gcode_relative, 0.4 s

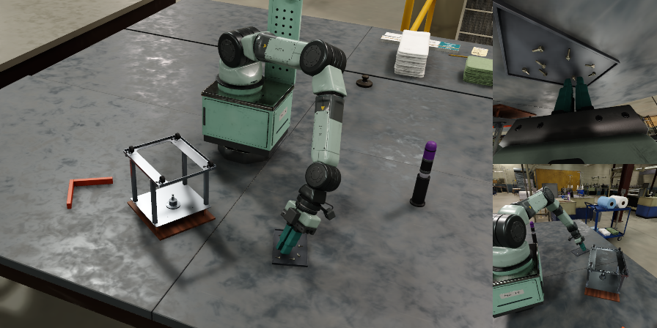R 476 316 24, 42 -27 -86, 54 84 0, 10. Camera 1627 648 1026, -79 -31 -53, -39 92 4

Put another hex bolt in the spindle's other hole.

G91 G1 X0.1 Y-0.1 Z-2.0
